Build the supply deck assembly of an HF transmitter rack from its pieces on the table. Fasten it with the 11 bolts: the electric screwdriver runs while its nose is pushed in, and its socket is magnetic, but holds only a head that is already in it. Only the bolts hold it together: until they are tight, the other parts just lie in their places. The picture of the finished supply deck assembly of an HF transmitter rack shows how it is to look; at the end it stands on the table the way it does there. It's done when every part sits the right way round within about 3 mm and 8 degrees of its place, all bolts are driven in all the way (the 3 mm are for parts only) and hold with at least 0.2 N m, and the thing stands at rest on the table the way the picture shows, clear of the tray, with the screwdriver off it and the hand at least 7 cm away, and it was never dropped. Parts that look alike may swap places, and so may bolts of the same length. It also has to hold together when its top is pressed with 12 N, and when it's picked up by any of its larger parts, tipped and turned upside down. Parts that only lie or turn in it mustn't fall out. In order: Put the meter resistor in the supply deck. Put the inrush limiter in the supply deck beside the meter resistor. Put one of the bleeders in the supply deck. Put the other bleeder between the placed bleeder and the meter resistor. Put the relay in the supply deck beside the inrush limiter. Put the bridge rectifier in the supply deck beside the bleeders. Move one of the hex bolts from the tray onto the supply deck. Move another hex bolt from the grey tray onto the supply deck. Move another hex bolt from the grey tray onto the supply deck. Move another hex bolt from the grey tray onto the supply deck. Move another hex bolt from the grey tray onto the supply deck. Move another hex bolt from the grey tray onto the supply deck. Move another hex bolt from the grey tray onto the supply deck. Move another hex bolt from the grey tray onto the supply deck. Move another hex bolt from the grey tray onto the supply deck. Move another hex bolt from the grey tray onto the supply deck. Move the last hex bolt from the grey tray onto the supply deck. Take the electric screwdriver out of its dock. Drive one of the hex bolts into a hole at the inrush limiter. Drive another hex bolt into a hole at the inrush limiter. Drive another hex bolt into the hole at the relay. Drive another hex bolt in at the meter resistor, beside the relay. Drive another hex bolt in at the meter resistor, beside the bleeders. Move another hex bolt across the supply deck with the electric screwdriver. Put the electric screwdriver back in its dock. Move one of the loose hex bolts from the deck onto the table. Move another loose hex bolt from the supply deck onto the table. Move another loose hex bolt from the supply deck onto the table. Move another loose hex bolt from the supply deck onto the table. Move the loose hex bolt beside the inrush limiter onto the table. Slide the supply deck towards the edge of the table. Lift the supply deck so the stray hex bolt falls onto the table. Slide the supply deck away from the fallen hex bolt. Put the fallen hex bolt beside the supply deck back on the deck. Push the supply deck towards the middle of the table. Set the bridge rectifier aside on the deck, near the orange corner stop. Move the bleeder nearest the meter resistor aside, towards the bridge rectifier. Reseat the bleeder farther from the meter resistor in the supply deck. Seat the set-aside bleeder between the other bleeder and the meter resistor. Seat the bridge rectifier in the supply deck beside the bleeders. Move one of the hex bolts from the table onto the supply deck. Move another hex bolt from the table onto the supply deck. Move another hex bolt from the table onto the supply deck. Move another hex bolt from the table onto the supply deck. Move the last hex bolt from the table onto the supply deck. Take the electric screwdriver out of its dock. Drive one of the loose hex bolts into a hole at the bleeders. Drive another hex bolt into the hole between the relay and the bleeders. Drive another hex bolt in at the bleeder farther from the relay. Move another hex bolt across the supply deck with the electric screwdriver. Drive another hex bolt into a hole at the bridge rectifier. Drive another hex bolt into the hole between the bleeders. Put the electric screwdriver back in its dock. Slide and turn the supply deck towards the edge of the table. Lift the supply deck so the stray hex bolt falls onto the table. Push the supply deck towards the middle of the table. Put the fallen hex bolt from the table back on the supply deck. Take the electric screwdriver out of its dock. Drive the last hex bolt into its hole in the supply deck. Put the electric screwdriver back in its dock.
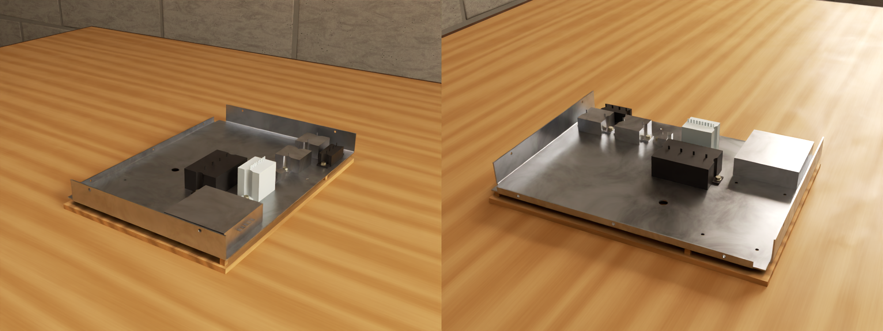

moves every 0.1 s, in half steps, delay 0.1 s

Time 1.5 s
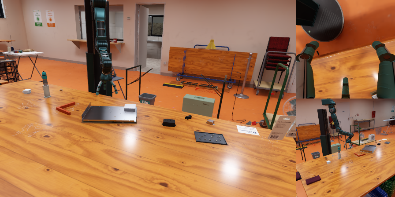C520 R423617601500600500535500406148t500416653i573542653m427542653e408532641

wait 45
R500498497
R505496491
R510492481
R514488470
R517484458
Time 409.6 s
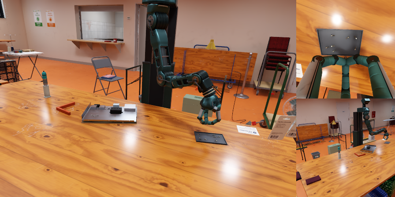C520 R582609462500600499419500558000t500493637i508504637m493504636e531567525

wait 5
R494500502500502500500
R484500506500504500500
R471498509500508500500
R453498513500514500500
R434500518500520500500
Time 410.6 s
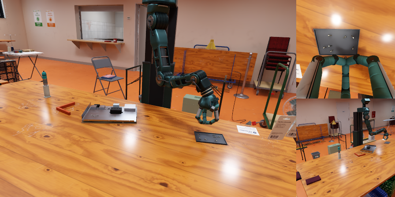C520 R579609463500600499420500561000t500493637i508504637m493504636e529568527

R417502522500524500500
R405502524500528500500
R397502526501528502500
R395500527501530502500
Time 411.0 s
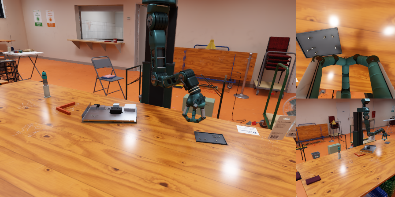C520 R563609467500600499432501573000t500493637i508504637m493504636e521571536

R397498526501530502500
R398498525501530502500
R398500525501528502500
R397500523500528503500
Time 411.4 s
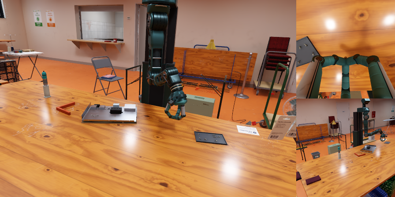C520 R541609473500600500449500586000t500493637i508504637m493504636e515572548

R395498524500530503500
R395498524501530502500
R397500523500530500500
R396502522500530503500
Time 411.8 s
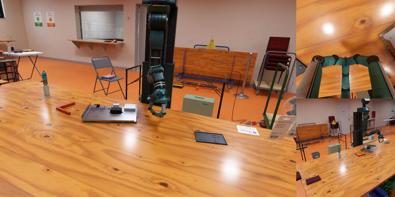C520 R519609478501600500469500595000t500493637i508504637m493504636e515571557

R394502520500530503500
R394502520500528503500
R396504522501528502500
R397502520501530502500
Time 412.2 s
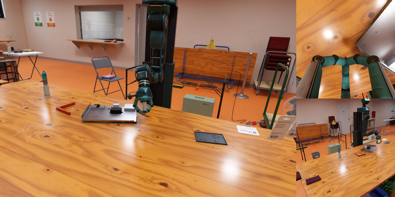C520 R497609483501600499490501599000t500493637i508504637m493504636e519571559

R395502517501530502500
R392502520501530502500
R393500521500530503500
R394498523500528503500
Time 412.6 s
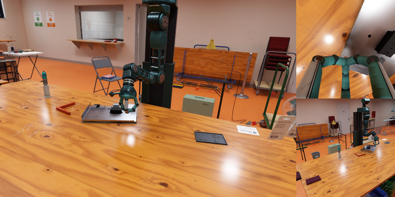C520 R476609488501600500512500599000t500493637i508504637m493504636e518572553

R393500521503528503500
R396504519501528502500
R402508519501528502500
R414512519501524502500
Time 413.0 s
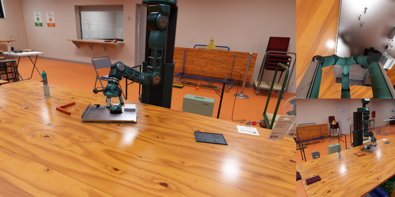C520 R454610492501600500532500595000t500493637i508504637m493504636e510572546

R435516515501518502500
R459516510500512503500
R480514504500506503500
R492510499
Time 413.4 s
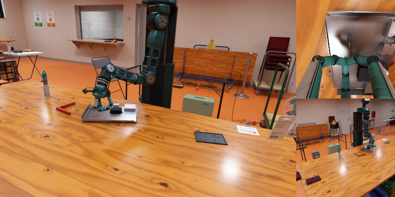C520 R439613496500600500545500589000t500493637i508504637m493504636e503571542

hold
hold
hold
hold
hold
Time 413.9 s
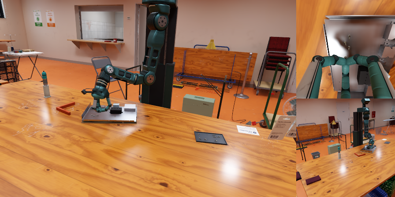C520 R438614496500600500546500589000t500493637i508504637m493504636e503571542

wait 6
R500502500
R500506500
R500514500
R503524500
R503528500
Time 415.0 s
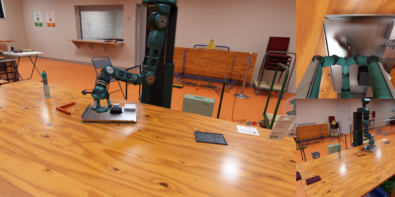C520 R438616496500600500546500589000t500493637i508504637m493504636e503571542

R501528502
R500524500
R498518501
R498510501
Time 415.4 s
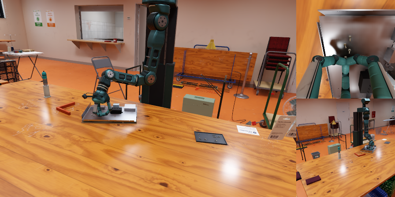C520 R439621496500600500546500589000t500493637i508504637m493504636e504571543

R498504501
Rt500502499i497498498m502499499
Rt500499500i499500500m500500501
Rt500494500i504502500m495503501
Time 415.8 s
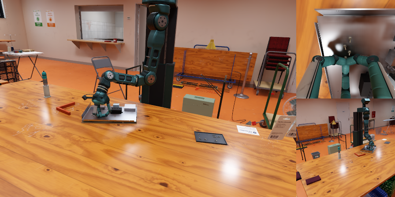C520 R438623496500600500546500589000t500493637i508504637m493504636e504571543

Rt500492500i506504499m493504500
hold
hold
hold
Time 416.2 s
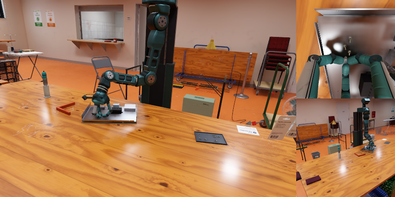C520 R438623496500600500546500589013t500485637i512507636m488507636e504571543

hold
hold
hold
hold
hold
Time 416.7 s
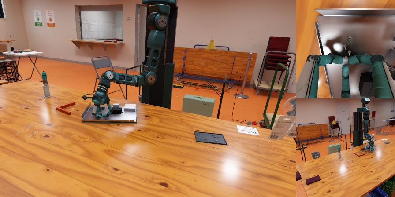C520 R438623496500600500546500589015t500484637i514508636m486508637e504571543

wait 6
R500496500
R500486500
R502472499
R504460499
R507450499
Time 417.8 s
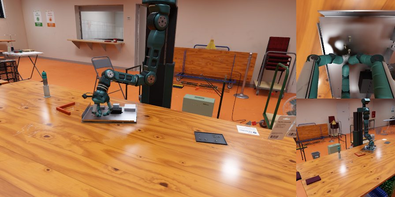C520 R438620496499600500546500589015t500484637i514508636m486508637e504571543

R519448497500496500500
R535454492500490500500
R554468486502484499500
R571482482502478499500
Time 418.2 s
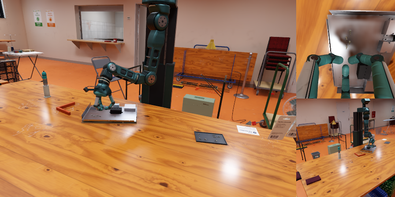C520 R442609495499600500543501590015t500484637i514508636m486508637e505571543

R586492475500472497500
R596500472499470498500
R602502470500468500500
R601502471500468500500
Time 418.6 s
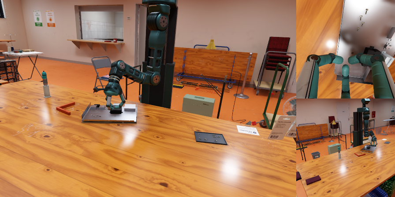C520 R460607490499600500525500597015t500484637i514508636m486508637e512572547

R602502472499468498500
R602502475499470498500
R600504477500470497500
R600504474500468497500
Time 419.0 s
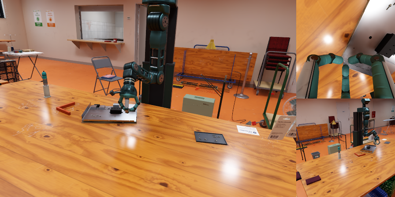C520 R481607484499600500503500600015t500484637i514508636m486508637e518572553

R598502471499468498500
R598502471499468498500
R600502474500470497500
R602502475500470497500
